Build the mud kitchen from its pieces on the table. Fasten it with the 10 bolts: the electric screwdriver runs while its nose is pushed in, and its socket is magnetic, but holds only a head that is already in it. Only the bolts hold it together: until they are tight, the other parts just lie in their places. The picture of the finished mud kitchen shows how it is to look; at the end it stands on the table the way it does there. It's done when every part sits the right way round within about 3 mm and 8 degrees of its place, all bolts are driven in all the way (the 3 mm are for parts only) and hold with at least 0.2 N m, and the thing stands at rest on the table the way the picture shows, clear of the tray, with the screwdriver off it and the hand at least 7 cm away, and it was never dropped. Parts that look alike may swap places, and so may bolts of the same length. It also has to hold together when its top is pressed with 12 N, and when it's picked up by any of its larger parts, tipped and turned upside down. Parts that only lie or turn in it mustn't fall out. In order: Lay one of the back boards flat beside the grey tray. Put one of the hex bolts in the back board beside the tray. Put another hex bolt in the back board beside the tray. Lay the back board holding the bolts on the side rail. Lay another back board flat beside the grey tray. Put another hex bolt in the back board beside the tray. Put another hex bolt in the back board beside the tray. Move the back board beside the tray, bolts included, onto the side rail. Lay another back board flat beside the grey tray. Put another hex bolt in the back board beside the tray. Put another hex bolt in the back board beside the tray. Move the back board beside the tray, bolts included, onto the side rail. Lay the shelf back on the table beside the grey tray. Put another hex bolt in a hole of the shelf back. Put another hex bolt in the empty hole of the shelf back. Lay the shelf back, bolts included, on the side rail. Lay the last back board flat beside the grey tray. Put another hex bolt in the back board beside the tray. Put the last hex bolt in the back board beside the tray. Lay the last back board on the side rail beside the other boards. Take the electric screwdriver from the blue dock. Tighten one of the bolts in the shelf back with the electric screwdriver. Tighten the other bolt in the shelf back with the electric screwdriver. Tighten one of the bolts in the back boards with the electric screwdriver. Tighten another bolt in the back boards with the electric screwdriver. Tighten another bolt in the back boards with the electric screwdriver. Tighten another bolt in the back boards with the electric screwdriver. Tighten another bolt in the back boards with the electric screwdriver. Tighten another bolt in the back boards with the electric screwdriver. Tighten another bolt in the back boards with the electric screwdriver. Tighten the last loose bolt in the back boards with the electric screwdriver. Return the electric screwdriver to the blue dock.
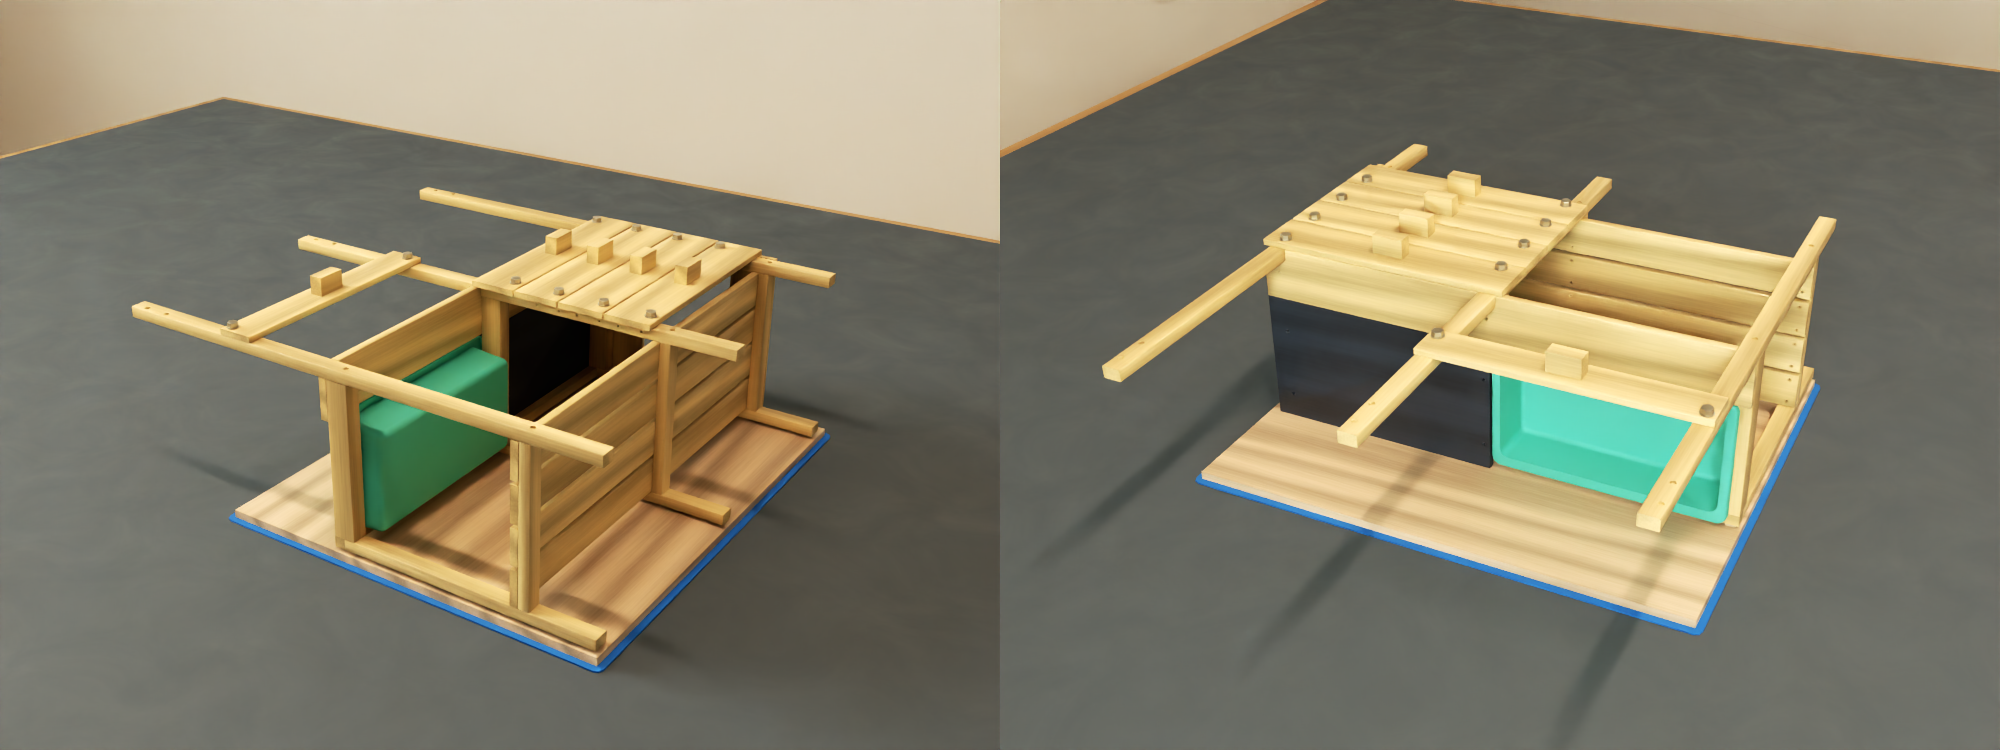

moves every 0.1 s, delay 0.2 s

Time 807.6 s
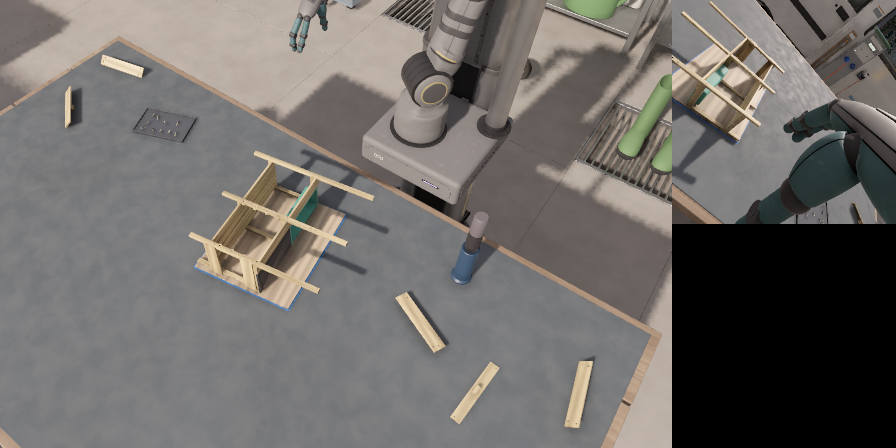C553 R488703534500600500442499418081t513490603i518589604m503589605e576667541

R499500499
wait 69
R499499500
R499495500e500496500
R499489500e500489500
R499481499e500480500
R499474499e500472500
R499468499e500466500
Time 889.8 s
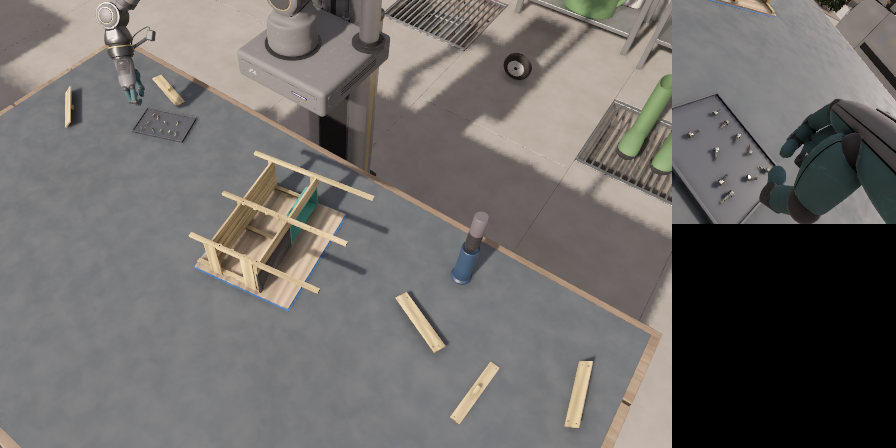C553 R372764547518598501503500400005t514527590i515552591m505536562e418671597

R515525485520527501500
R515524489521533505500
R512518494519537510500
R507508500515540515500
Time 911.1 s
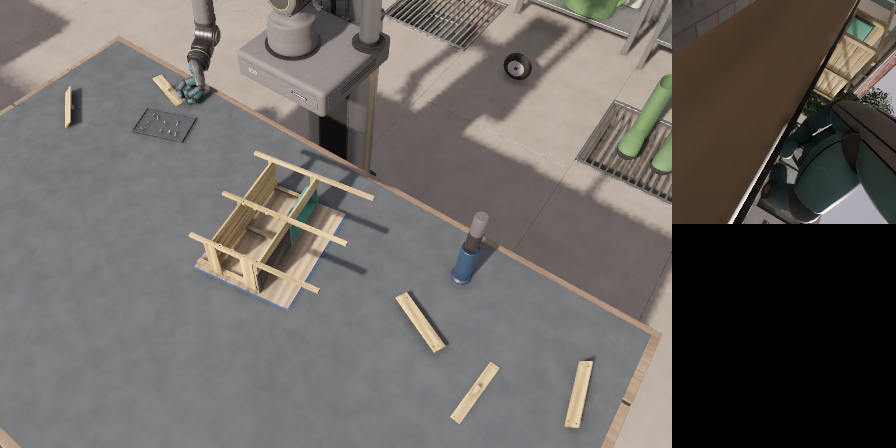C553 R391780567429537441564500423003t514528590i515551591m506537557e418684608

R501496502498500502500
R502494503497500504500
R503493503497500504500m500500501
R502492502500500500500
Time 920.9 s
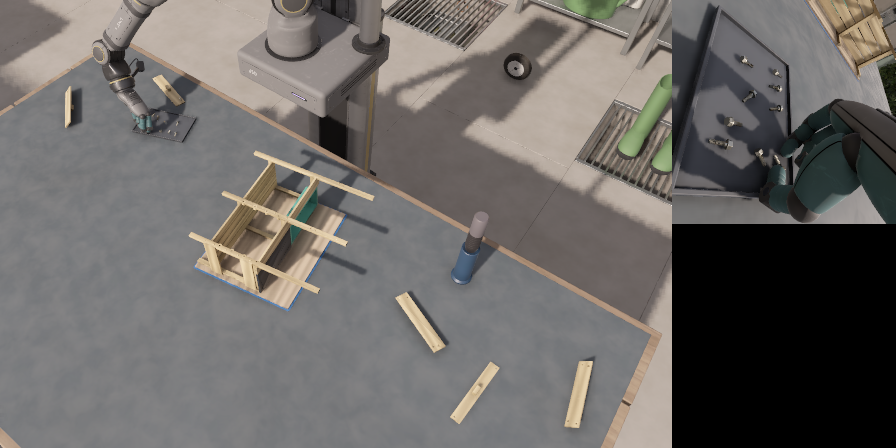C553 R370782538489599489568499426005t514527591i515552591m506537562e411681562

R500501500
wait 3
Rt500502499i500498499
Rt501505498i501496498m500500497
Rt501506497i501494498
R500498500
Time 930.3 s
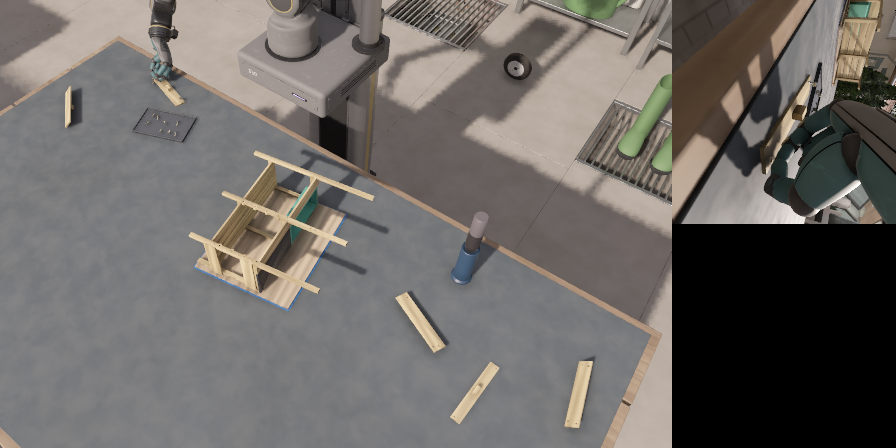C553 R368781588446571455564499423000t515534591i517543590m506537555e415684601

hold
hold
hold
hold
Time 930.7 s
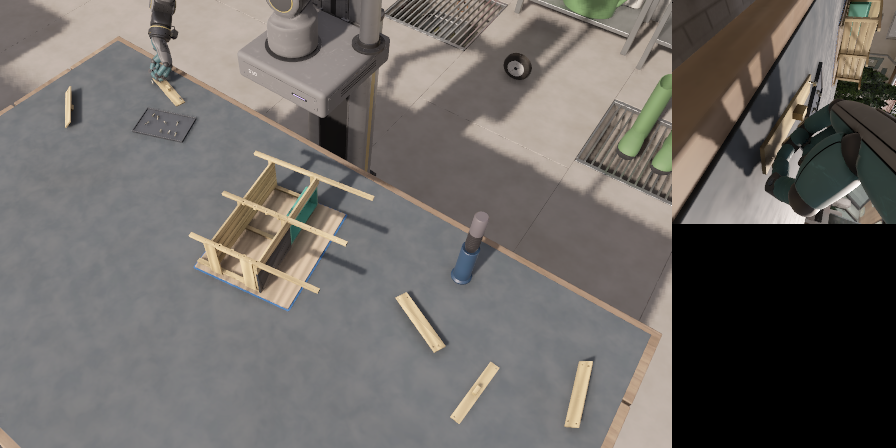C553 R368781587446571455564500423000t515535590i516544591m506537555e415684601

R500499499
R499499498
hold
R500500499
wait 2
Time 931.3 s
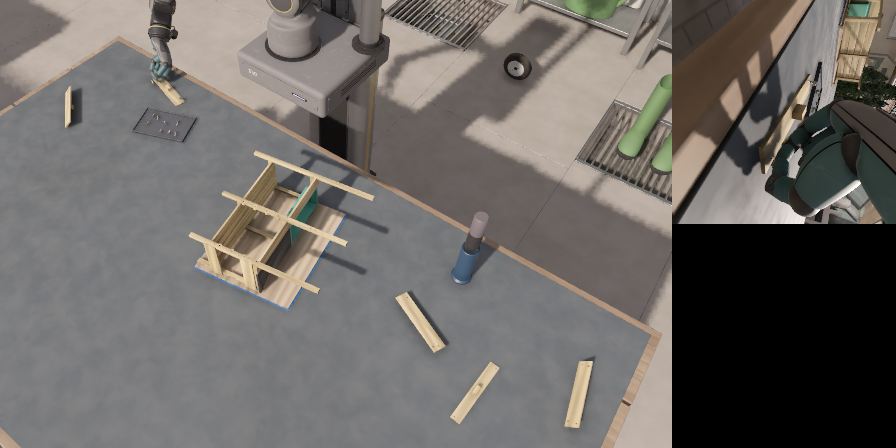C553 R368780587446571455564500423000t515535590i516544591m506537555e415684601

R500500501
hold
hold
hold
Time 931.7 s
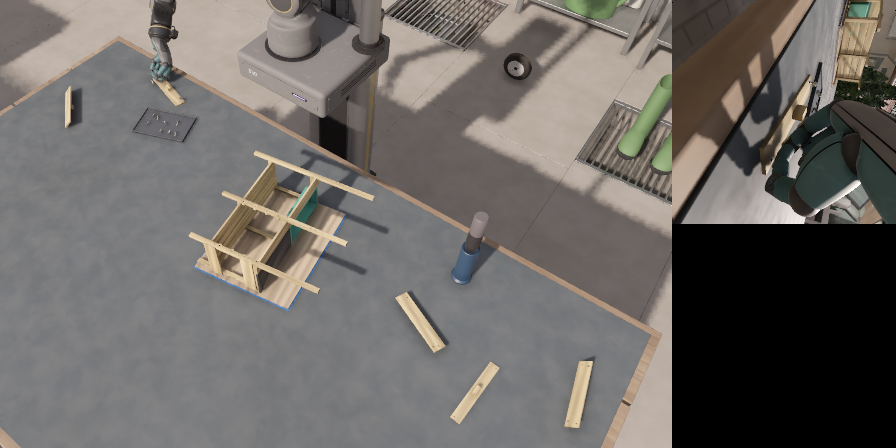C553 R368781587446571455564499423000t515535590i516544591m506537555e415684601

R499500499
R499501498
R499501497
hold
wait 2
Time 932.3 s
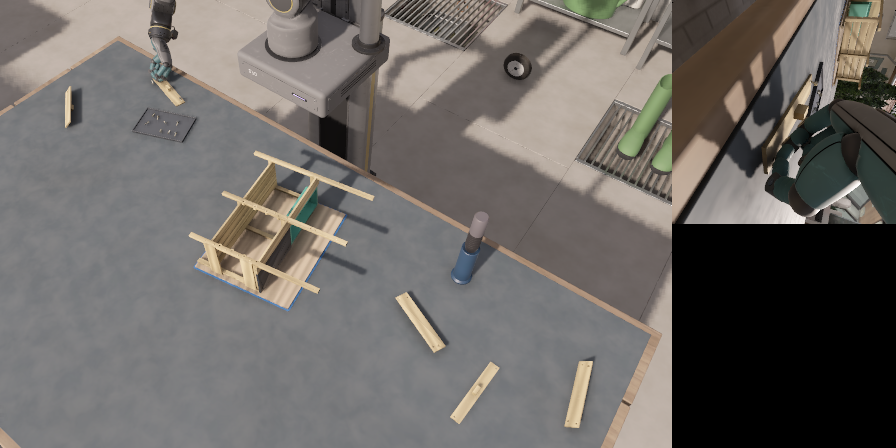C553 R368781588446571455564499423000t515535590i516544591m506537555e415684601

hold
hold
R500499499499500502500
R501499500496500506500
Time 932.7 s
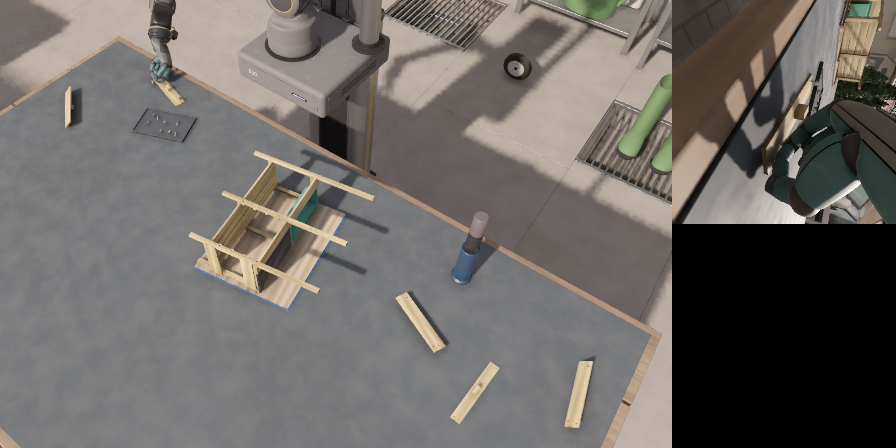C553 R368781587446571455564500423000t515535590i516544591m506537555e415684601

R501500500493500509500
R502500500491500512500
R501500501490500512500
R501500501490500513500
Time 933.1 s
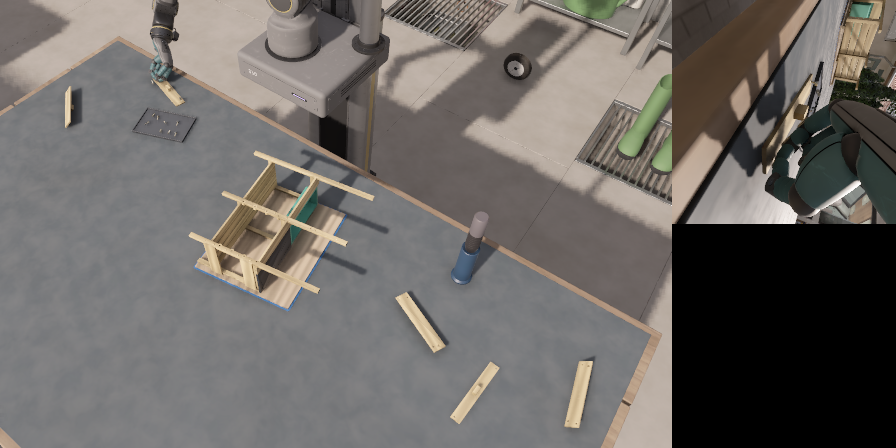C553 R368781587442565452564500423000t515535590i516544591m506537555e415685603

R501501501490500513500
R502501500490500513500
R501500500491500511500
hold
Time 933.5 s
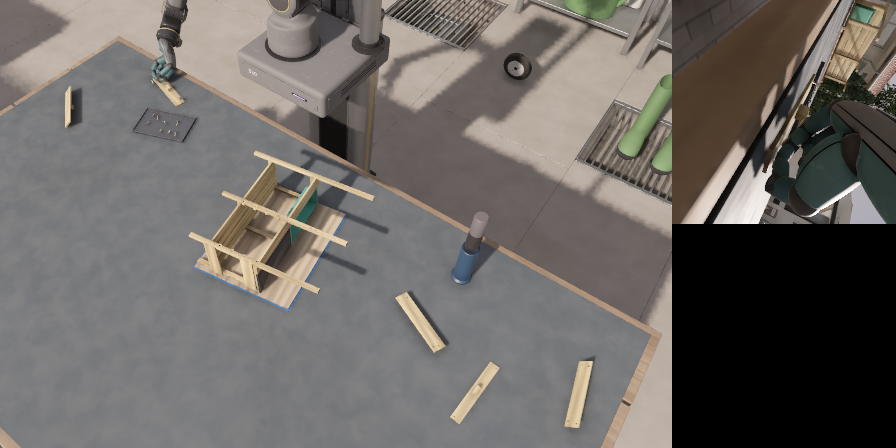C553 R368780588433549444564500423000t515535590i516544591m506537555e417690608

hold
R500500499
hold
hold
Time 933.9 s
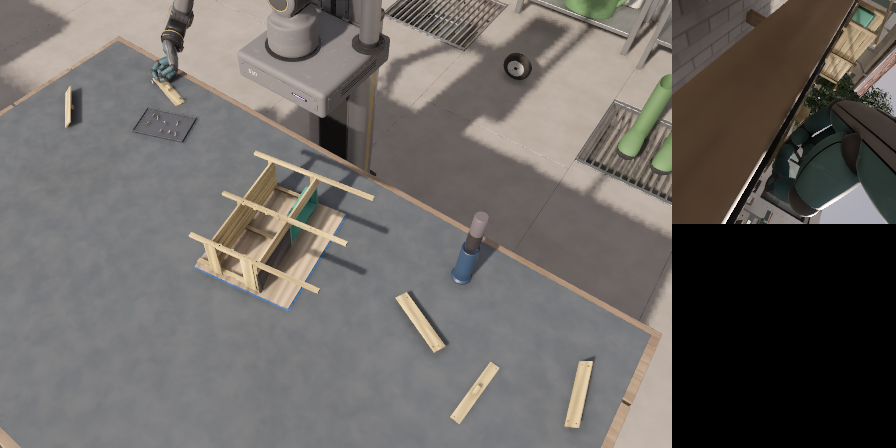C553 R368780588429537441564500423000t515535590i516544591m506537555e418694611

hold
hold
R500501499m499500501
Rt500500499i499500500m499500503
Rt500498500i499502501m500500505
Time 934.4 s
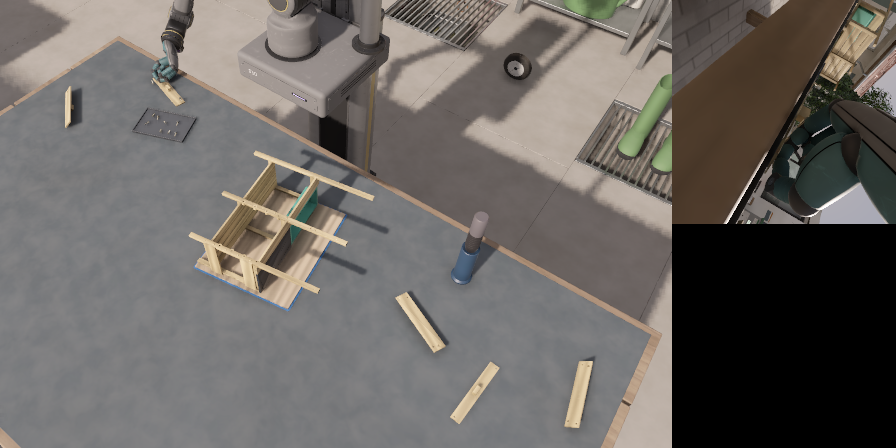C553 R368780588429537441564500423000t515535590i516544591m506537555e418694611

Rt500497501i499504501m500501504
Rt500496501i499505501m500501503
Rt500496501i499505501m500500502
Rt500496500m500500502
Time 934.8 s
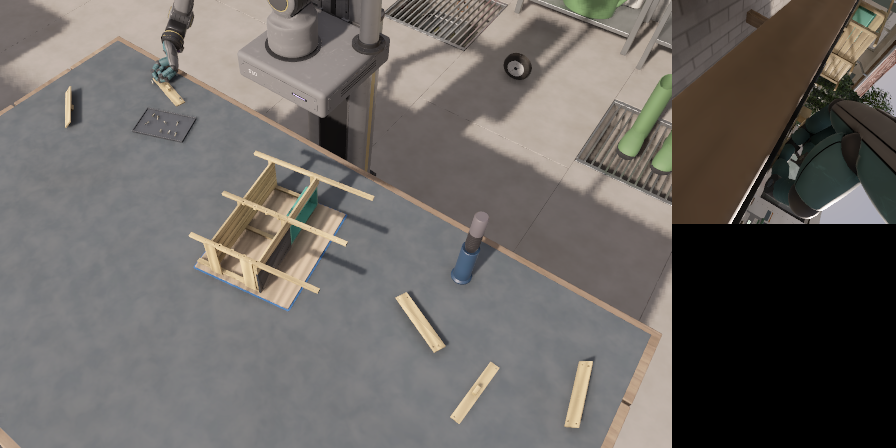C553 R368780588429537441564500423000t514533590i516545591m505537559e418694611

Ri500503500
Rm500500501
hold
Rt500497500i499504499
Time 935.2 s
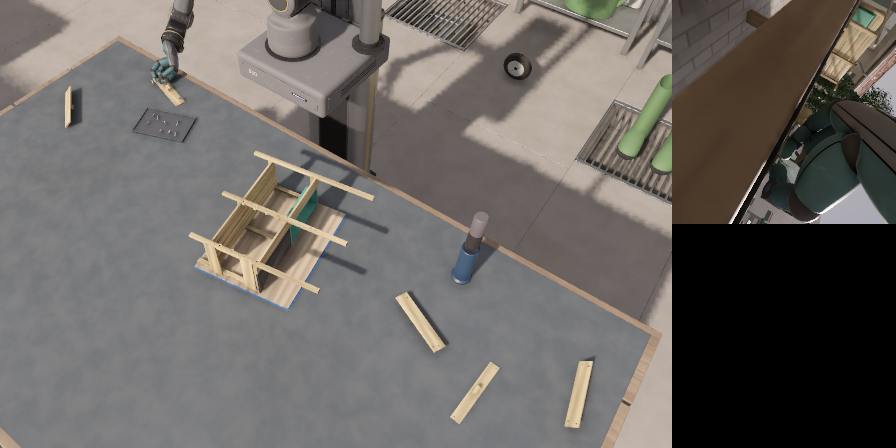C553 R368780588429537441564500423002t514529590i515550592m505537561e418694611

hold
Ri499503500
Ri500500501
R500499500
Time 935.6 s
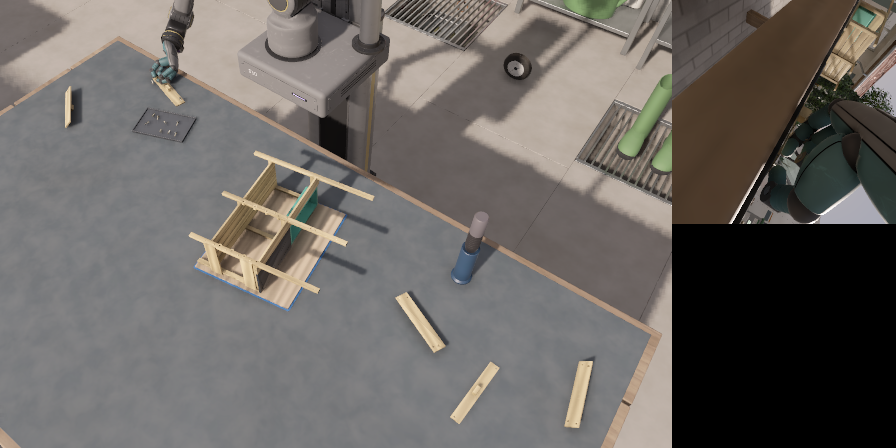C553 R368780588429537441564500423006t514527590i515554591m505537562e418694611

R501497501499500502500i500498500
R501495502498500503500
R502494502497500504500
R502494502
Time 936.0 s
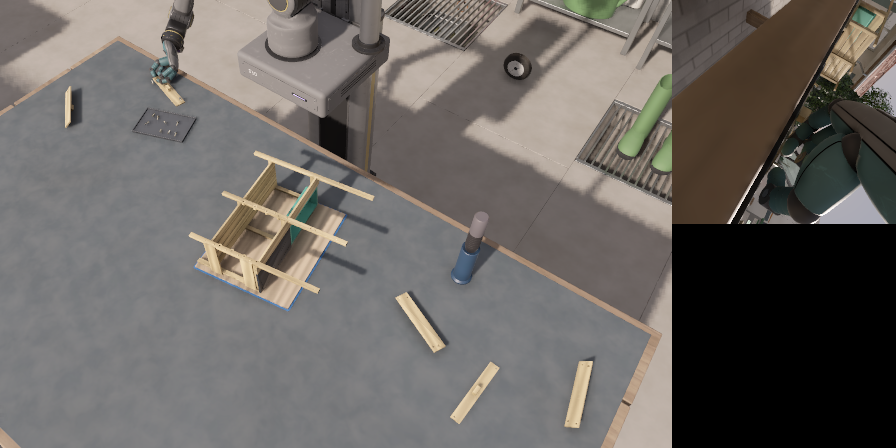C553 R369780588428537441564500423007t514526590i515554592m505537562e418694611

R502491500502500497500
R500487499507500491500
R498484497510500487500
R497484497511500486500
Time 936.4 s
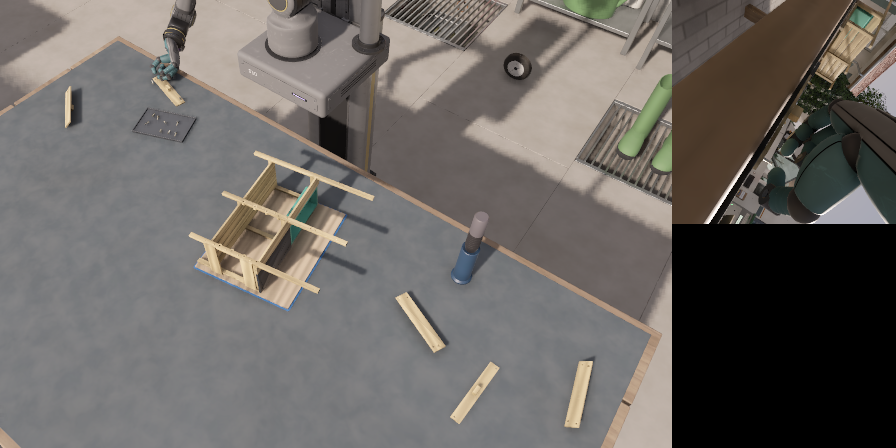C553 R369778589428534440564500423007t514526590i515553592m505537562e419693612

R497484497512500485500
R497484497512500485500
R497484497512500485500
R497486497510500487500
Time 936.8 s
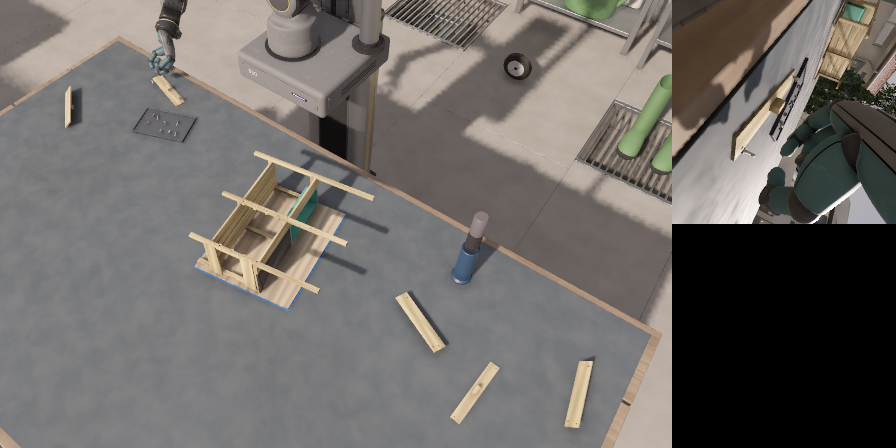C553 R369773588434551445564500423007t514526590i515553592m505537562e418682606

R498490497507500491500
hold
hold
hold
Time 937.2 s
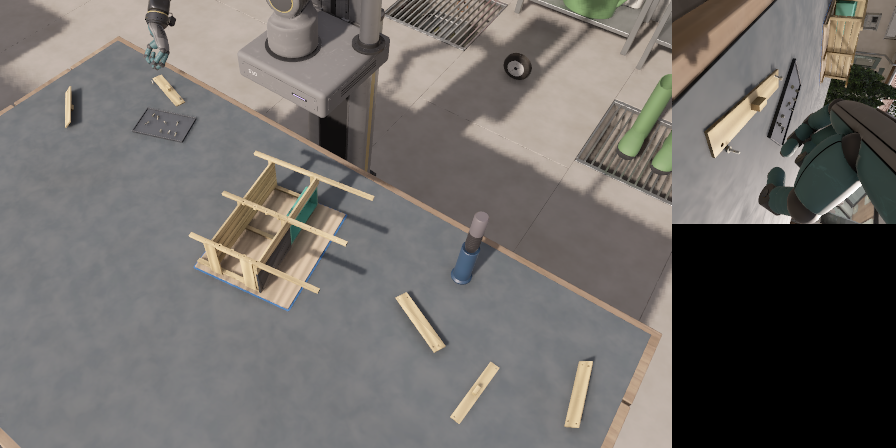C553 R368768587445570455563500423007t514526590i515553592m505537562e417674599

hold
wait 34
R499500500500501500500e502500504
R498501500500504499500
R497501499499508497500i500499500
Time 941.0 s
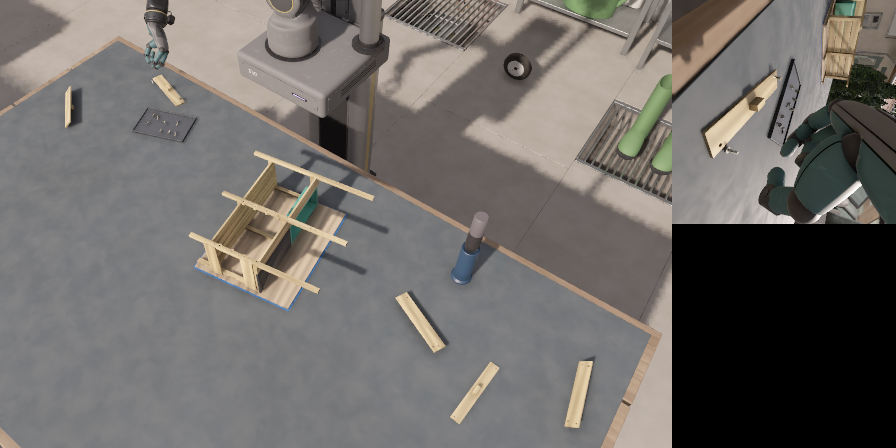C553 R368768587445571455563500423007t514526590i515553592m505537562e417674598

R497501498499513495500t501502499i501497499m500500499
R496502497499516494500m500500497
R496502497499517494500i500497499
R495503497499518494500t500502500m500500497
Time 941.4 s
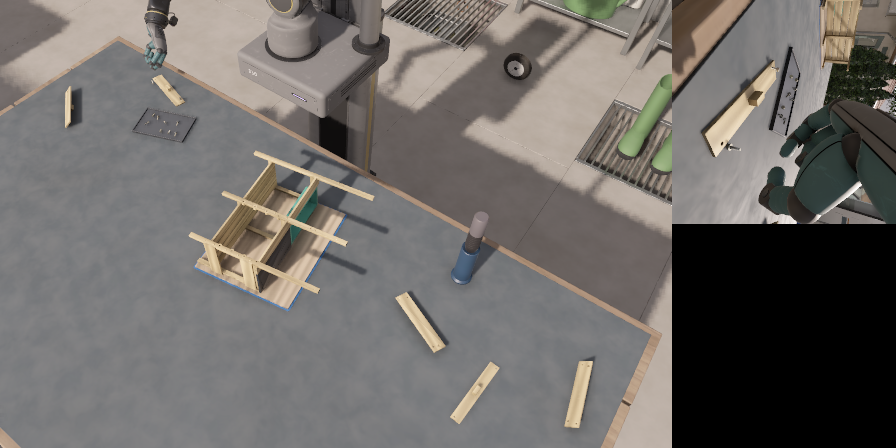C553 R367769587444572460556497417006t514526590i515552592m505537562e418673599

R495502497499518494500m500500497
R495502497499519494500i500499500
R495501497499518494500t500499501i500502501m500500502
R495501498498518493500t500499501m500500505
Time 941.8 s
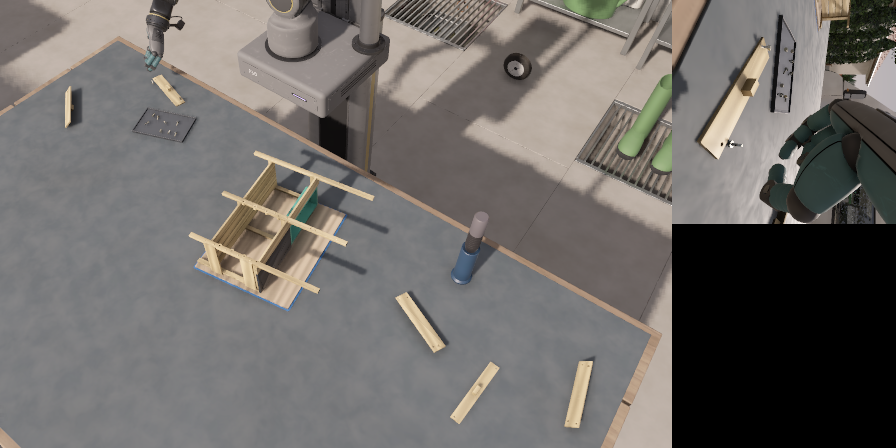C553 R365770587442577473533492406002t515529590i515549591m505537557e419671598

R495501498498518493500
R495501498498519494500i500500501m500500503
R495501498498519494500
R496501498498518494500t500501500i500499500
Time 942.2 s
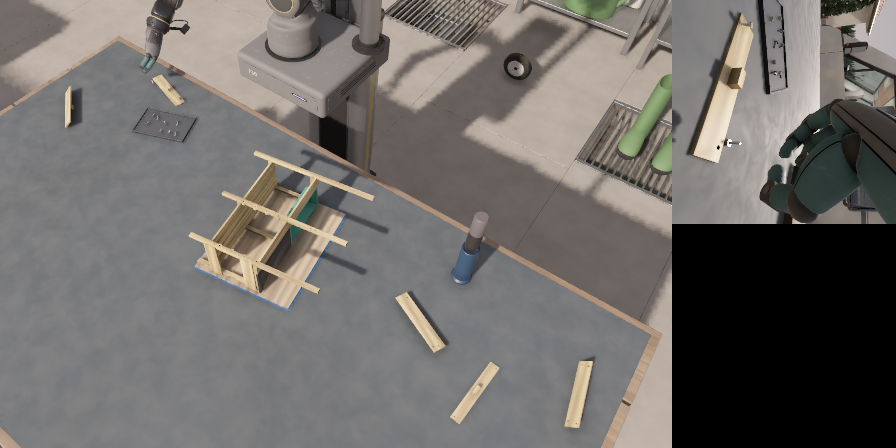C553 R364771587444581483512488401003t515528591i515551591m506537561e420668597

R496502497498518494500
R495501497497518494500
R494501498497518494500
R494501499497518494500i500499500
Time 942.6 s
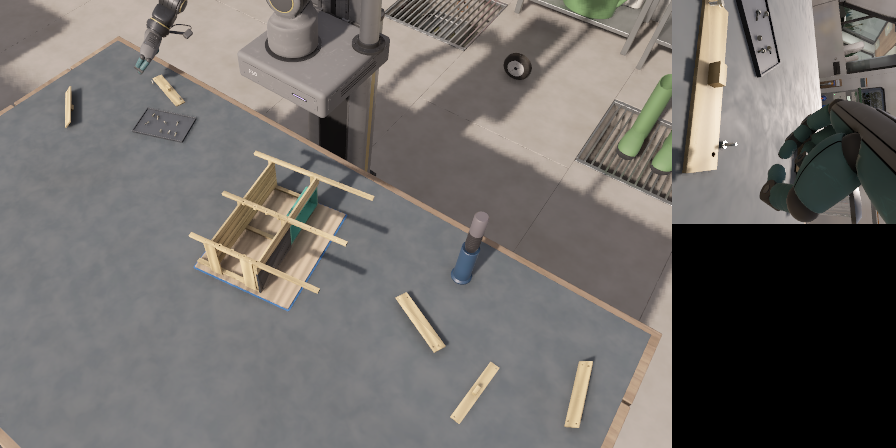C553 R362772587448585496485486402002t515529591i515550592m506537562e421666596

R495501499497518494500e503495500
R496500498496519494500t500501499i500498499
R496500499496519494500t500501500i500499500
R496501498496518495500t500501499i500499499
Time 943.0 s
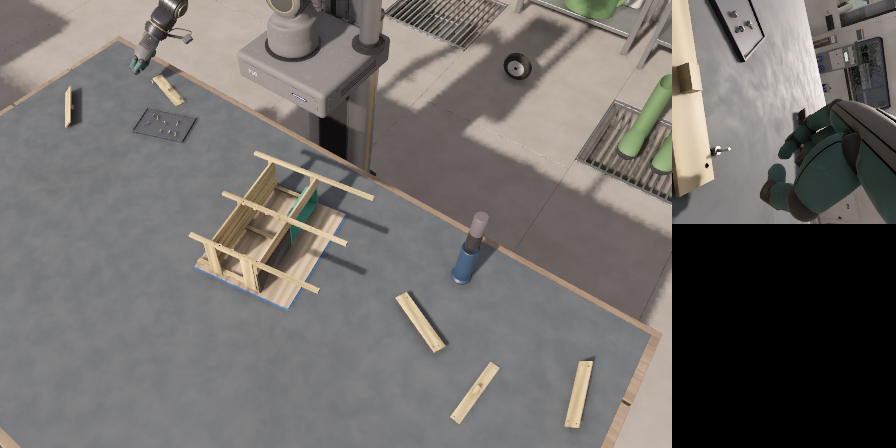C553 R360772586455589503462484409002t515529591i515550592m506537562e421664595

R496501498496518495500t500502499i500497499m500500498
R497500499495518495500t500502499m500500497
R498500499495518495500
R498501499495518495500t500500501i500501501m500500502
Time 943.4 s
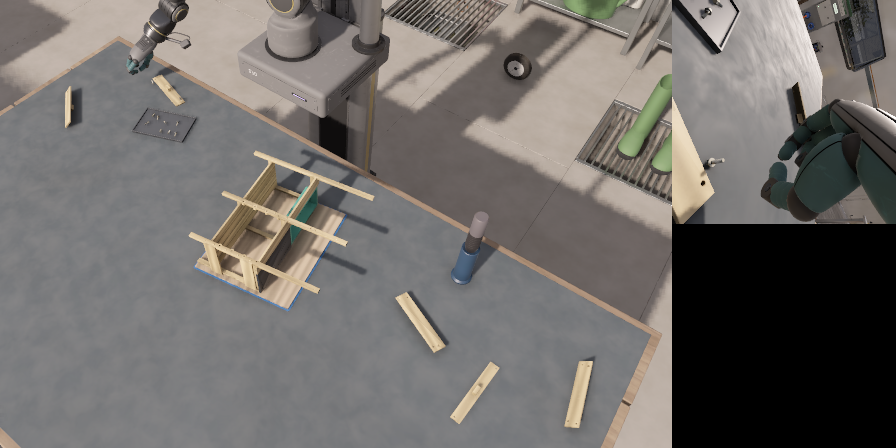C553 R359773586463593508440483422000t515530590i515548591m506537561e422663594

R499502499495518495500m500500502
R499501499494519495500
R500500500494519496500m500500501
R501500500494518496500
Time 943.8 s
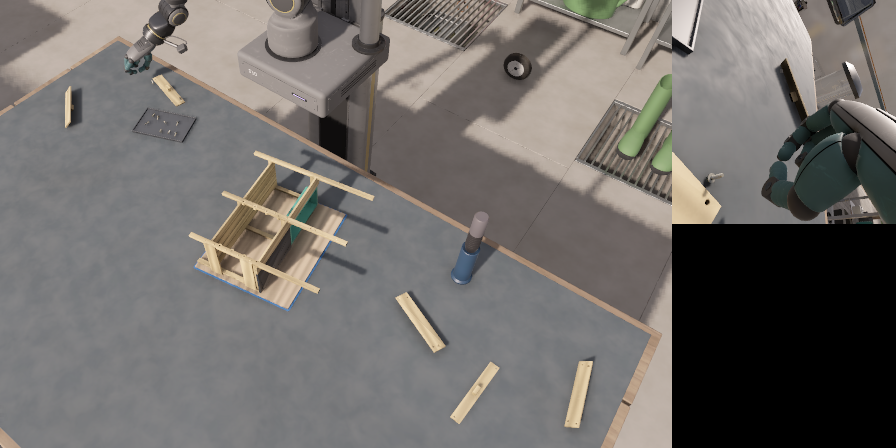C553 R359773586472595509423483439000t515531590i516548591m506537561e422662592

R502500500494518496500
R502500500494518496500t500501500i500499500
R503501500494518496500
R504501501494518496500
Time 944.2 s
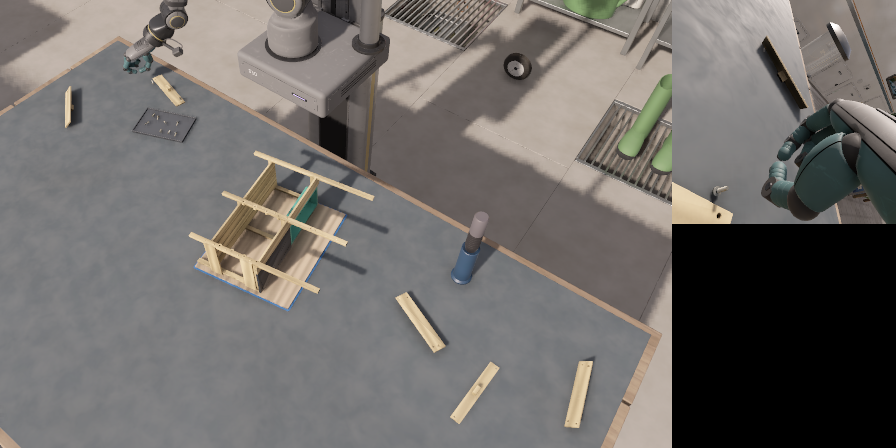C553 R360774587479598507410483460000t515531590i516548592m506537562e422660590

R505501502494518497500
R506501502494518497500t500504500i501495500
R506500501494518497500
R505500502493519497500t499504500i500496500
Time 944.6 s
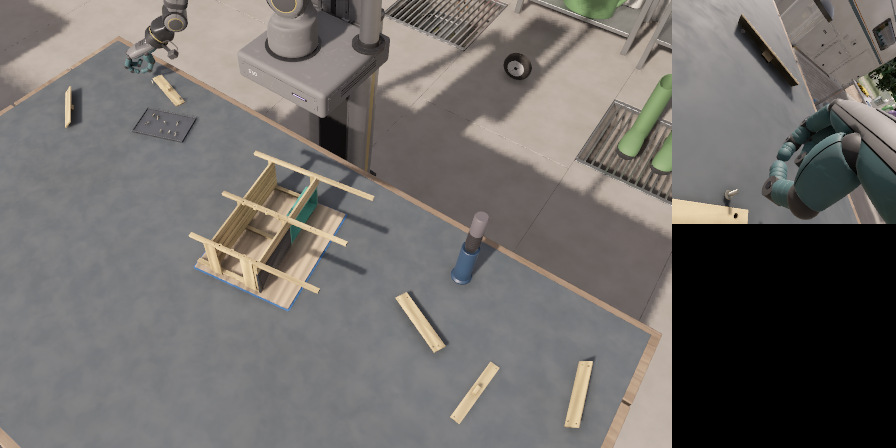C553 R362774587485599503402486483000t515532590i516547592m506536562e423659587

R505500501493519497500t500501499i500499499
R506501502493518497500t500503498i500496498m500500498
R506500501494518498500m500500497
R507500502494518498500
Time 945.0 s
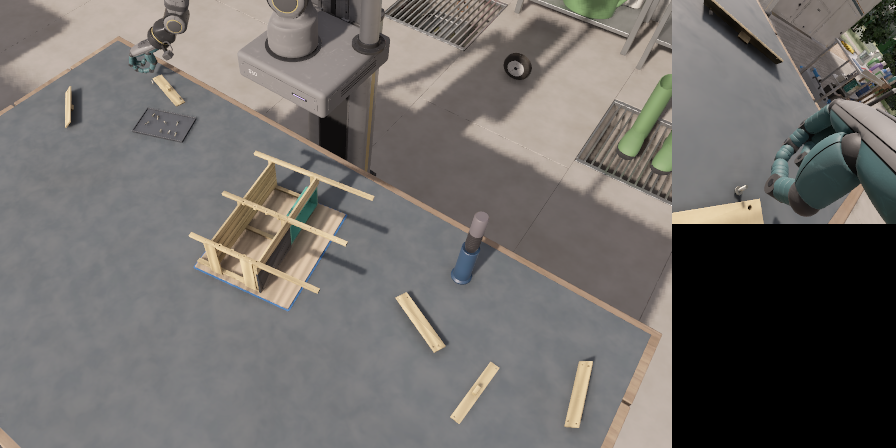C553 R364774587489599498401489508000t514534591i516544592m506537562e423658585

R508501502494518498500m500500497
R508502502493518498500i501497498m500500497
R508502502493518498500
R508503501494517498500m500500498
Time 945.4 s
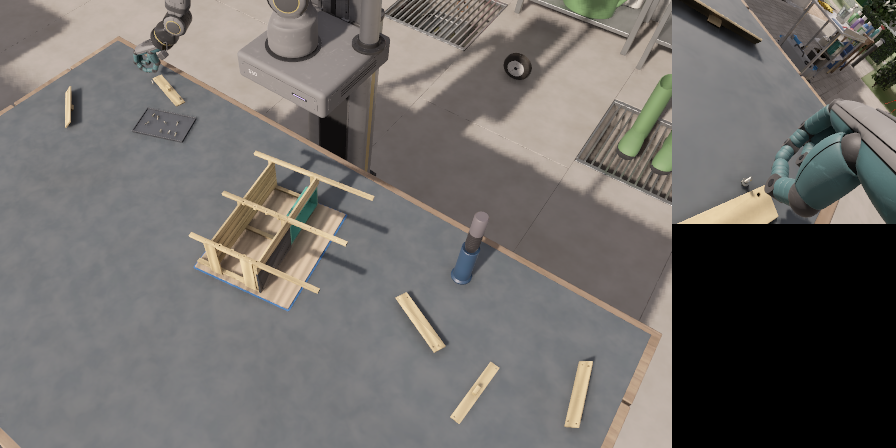C553 R367775588491599492405494531000t514534590i516543592m506537559e423657582

R508504501495515499500
R506506500497511499500
R503508500498506499500
R501511499
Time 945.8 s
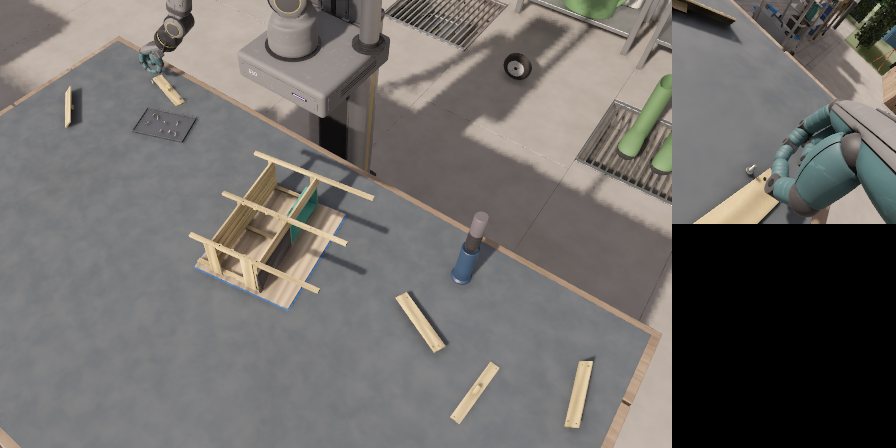C553 R370776588490599486414499551000t514534590i517543592m506537556e423657579

R500512499500501500500
R500512499
R500509500
R500506500
